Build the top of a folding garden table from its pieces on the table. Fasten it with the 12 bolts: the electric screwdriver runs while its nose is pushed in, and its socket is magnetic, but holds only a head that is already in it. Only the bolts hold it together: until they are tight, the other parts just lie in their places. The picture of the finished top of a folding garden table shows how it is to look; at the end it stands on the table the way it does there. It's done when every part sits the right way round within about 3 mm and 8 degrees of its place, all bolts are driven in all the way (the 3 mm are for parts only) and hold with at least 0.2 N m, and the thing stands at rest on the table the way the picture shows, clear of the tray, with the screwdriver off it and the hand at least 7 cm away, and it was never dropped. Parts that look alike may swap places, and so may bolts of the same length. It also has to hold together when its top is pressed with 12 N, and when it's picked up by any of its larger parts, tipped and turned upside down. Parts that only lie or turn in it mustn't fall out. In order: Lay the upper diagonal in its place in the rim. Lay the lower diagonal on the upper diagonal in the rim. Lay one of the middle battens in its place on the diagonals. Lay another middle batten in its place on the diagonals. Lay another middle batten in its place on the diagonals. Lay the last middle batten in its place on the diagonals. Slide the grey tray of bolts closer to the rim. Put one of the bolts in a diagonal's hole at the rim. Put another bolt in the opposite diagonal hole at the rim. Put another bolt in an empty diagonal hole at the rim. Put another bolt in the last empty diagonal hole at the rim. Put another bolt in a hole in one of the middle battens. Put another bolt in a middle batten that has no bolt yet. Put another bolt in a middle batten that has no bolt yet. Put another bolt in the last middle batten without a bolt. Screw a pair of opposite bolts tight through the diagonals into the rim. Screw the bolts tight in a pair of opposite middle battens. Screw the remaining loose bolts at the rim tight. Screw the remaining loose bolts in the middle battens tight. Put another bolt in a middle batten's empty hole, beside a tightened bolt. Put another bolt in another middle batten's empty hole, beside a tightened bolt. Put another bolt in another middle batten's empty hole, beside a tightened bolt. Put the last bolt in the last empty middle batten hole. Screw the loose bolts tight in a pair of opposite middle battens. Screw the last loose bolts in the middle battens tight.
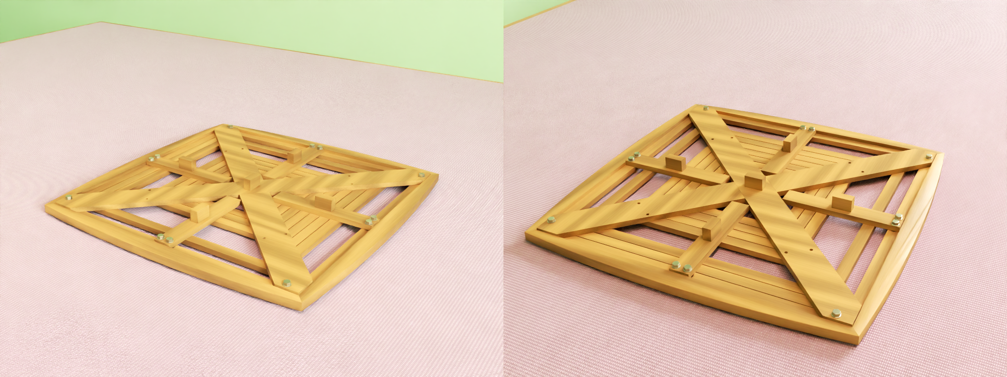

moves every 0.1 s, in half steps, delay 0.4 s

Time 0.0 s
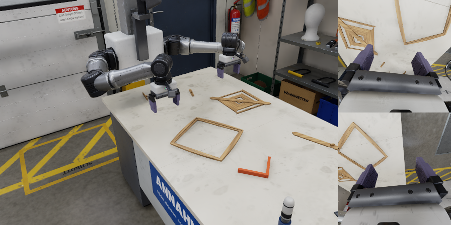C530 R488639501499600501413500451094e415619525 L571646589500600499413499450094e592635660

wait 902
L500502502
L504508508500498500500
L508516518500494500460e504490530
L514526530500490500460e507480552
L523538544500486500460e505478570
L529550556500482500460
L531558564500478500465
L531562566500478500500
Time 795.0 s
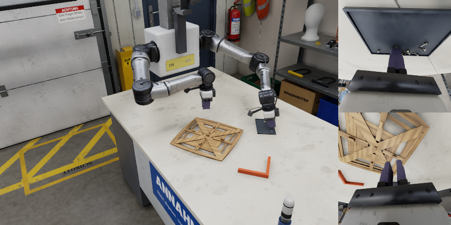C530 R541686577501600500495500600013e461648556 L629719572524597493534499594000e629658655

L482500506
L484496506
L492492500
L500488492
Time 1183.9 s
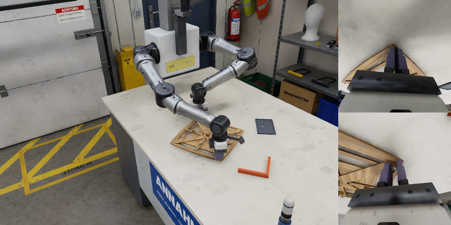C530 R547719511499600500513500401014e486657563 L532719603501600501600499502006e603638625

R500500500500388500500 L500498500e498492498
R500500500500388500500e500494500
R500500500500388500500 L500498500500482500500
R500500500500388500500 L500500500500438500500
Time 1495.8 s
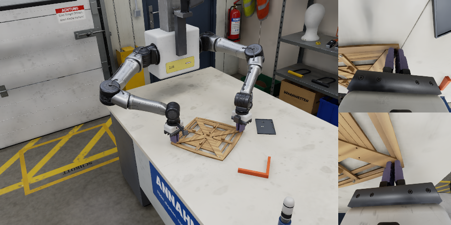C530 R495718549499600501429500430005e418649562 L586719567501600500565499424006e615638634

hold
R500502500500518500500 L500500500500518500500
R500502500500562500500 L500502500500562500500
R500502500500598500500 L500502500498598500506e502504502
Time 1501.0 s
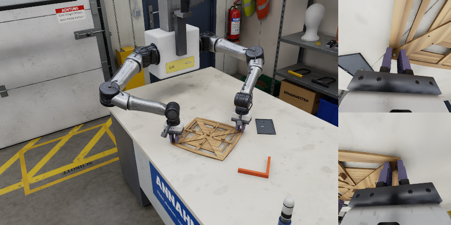C530 R495718550500600501402500520017e418651562 L586719565499600499408499540017e617641636

R502500500500450500500 L500500500500388500500e498492496
R500502500 L500502500500388500500
L500498500500388500500
R500498500500500500500 L500498500500388500500e498492498
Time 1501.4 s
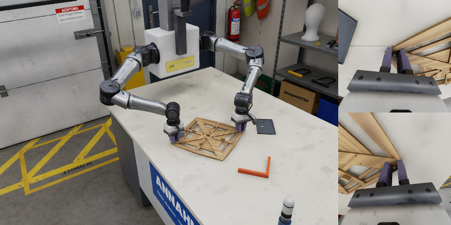C530 R495718550499600501420500440017e418649562 L587719566499600499410499457017e616641635

Re502492498 L500500500500388500500
L500498500500388500500
L500500500500388500500
L500502500500406500500e498494498
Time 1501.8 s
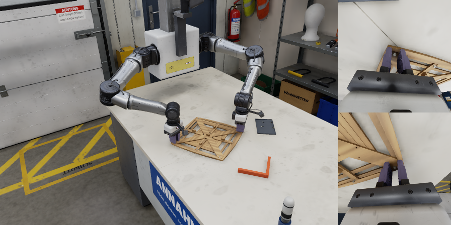C530 R495719550499600501429500430017e418650562 L587719567501600499473499404017e616640635

L500500500500448500500
R500500500
L500498500
hold
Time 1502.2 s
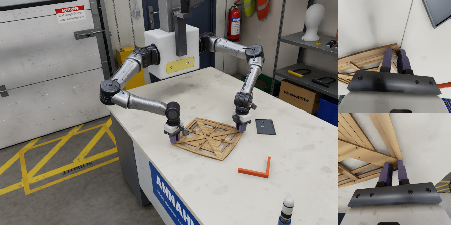C530 R495718549499600501429500430017e419649561 L586719567502600500554499416017e616638635

hold
hold
hold
hold
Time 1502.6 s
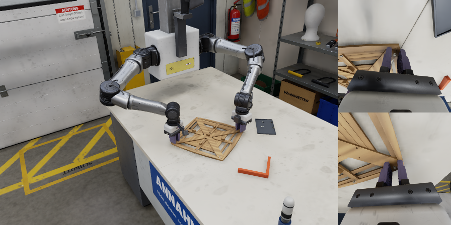C530 R495718549499600501429500430017e418650561 L586719567502600500565499424017e615637634

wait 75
R500500500500520500500
R500500500500548500500 L500502498500500500489
R498498500500564500500
R498498498500568500489
R500500498500548500500
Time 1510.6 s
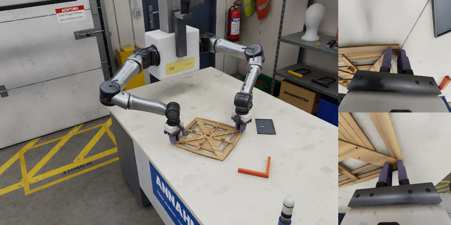C530 R495719549499600501427500431017e418650561 L586719567502600500565499424017e615638634

R500502500500520500500
hold
R500500500 L500498500500502500500
L500500500500534500500
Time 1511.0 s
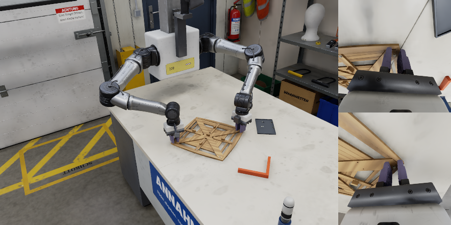C530 R495718550499600501404500471017e418651562 L586719567502600500565499424013e615638634

R500500500500500500500 L500500500500580500497
R500500500500534500500 L500500500500606500500e502506502
R500502500500580500500 L500500500500612500500
R500502500500604500500 L500502500500612500506
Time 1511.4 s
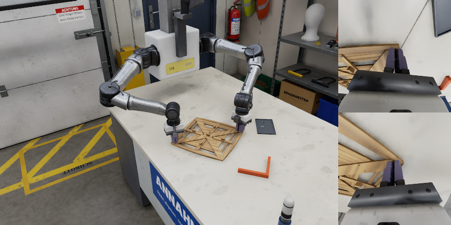C530 R495718550499600501403500475005e418651562 L586719567502600500562499421006e615638634

R500502500500612500500 L500502500500612500500e502506502
R500502500500612500500e498506502 L500500500500612500500
R500502500500612500500 L500500500500614500500
R500502500498612500500 L502502500502612500500
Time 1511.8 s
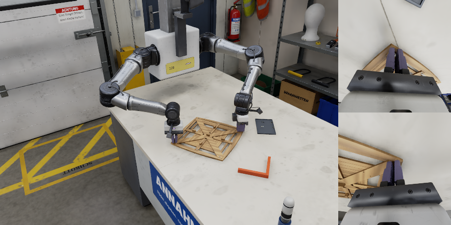C530 R495718550500600502401500514005e418651562 L587719567501600499488499401006e616639635

R500502500498612500500 L500502500502612500500e500506500
R500502500500612500500e498508500 L500502500500612500500
R500502500500612500500 L500502500498612500500
R500502500500614500500 L500502500500614500500
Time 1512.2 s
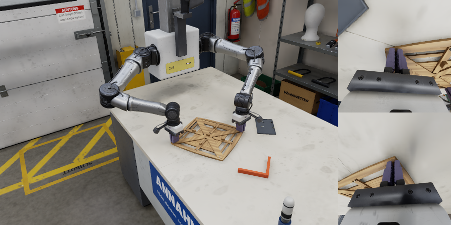C530 R496718550501600501446499584005e417653563 L587719566500600499417499444006e616641635

R500502500500612500500 L500500500500612500500e500504500
R500500500500612500500 L500500500500612500500
R500502500498612500500 L500500500500612500500e500500500
R500500500498612500500e500508502 L500500500500612500500
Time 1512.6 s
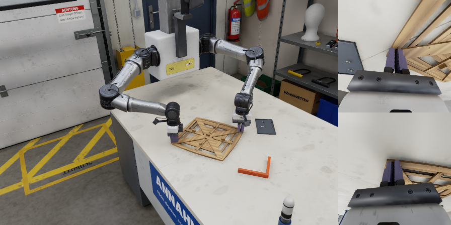C530 R496718549501600500539499592005e417656563 L586719565499600500407499537006e617643636

R500502500500612500500 L500500500500612500500
R500502498500612500500 L500500500500612500500
R500500498500612500500 L500500500500612500500e500502502
R500500500500612500500 L500500500500614500500
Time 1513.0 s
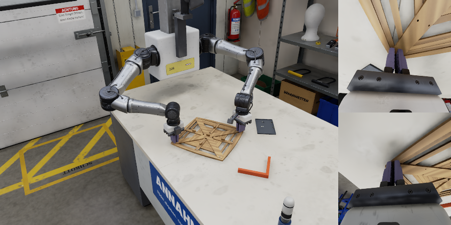C530 R496718549500600499591500542005e416658564 L586719565499600501457499590006e617643636

R500502500500610500500 L500500498500612500500
R500500500500612500500 L500502500500612500500e502502500
R500500500500610500500e498512500 L500500500498612500500
R500500500500578500500 L500500500500612500500
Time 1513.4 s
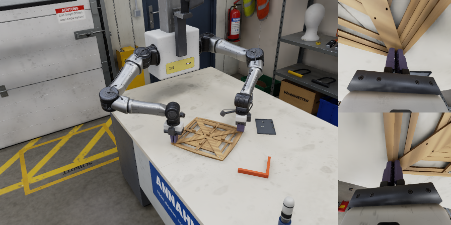C530 R496718548500600500591500458005e416659565 L585719566500600502540499592006e617644636

R500500498500532500512 L500500500500610500500
L500500500500578500500
L500500500500534500514
L500500500500508500511
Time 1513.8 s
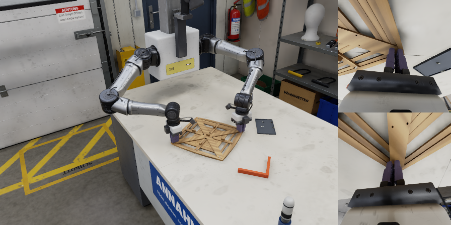C530 R495719548500600500528500404005e416662565 L585719567501600501598499519006e617644636

L500498500
R500498502500466500500
R500498502500420500500 L500498500500498500500
R500500500500396500500 L500500500500466500500e498492498
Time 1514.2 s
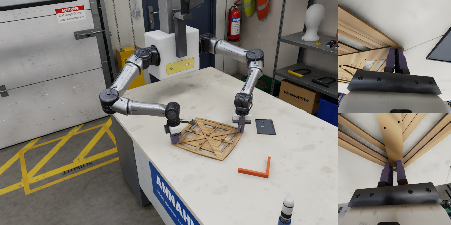C530 R495719548499600500525500403016e416662565 L585719567501600501599499483006e617645636

R500500498498388500500 L500500500500420500500
R502498498498388500500 L500500498500394500500e498496498
R500500502500388500500 L500502500500388500500
R500500502500388500500 L500500500500386500500e500496498
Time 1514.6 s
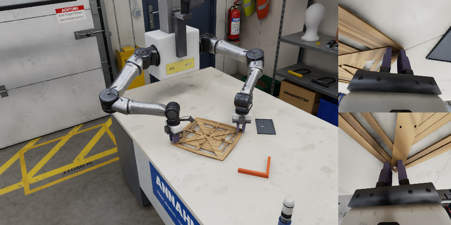C530 R495718548499600500561500421017e416662565 L585719567501600501599499487017e617645636

R500500500500388500500e502484496 L500500502500386500500
R500500500500388500500 L500498500500388500500
R500500498500388500500 L500500498500388500500
R498502500500388500500 L498504500500388500500
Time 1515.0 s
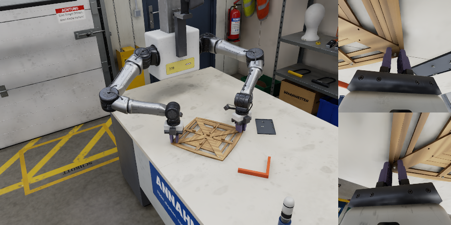C530 R496718548500600499600500504017e416660564 L585719566500600502572499570017e617644636

R500500502500388500500 L500498500500388500500e500498500
R500500502500386500500 L500500500500388500500
R502498500500388500500 L502500500500388500500e498494498
R500500498500388500500 L500500500500388500500
